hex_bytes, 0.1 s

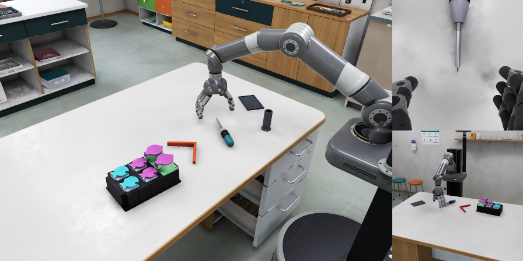R 103 850 1407, 4 100 1, -97 5 -23, 145, tips 0 -85 177, 30 83 178, 0 83 179, -30 82 179. Base. Camera 915, 1 57 82, 100 -1 0

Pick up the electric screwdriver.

8927FE7EC80080080028180081E8048007CB8028007C68028007CA803800800800
